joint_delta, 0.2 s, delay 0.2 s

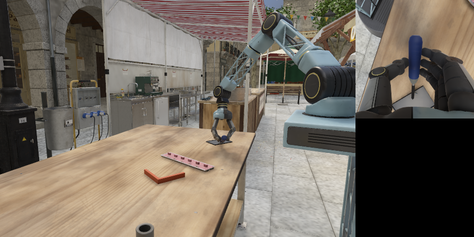R joints 56 51 29 101 -14 53 -50, 561 -294 836, -18 35 -92, 89 45 0, 25, tips 0 -26 175, 30 23 178, 0 23 177, -30 23 177. Torso joints 512. Base. Camera 82 1012 1177, 51 -84 -16, -86 -52 0

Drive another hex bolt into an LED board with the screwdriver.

R500509497478499513493485t500524491i500486495m500487496r500486495 B500500500
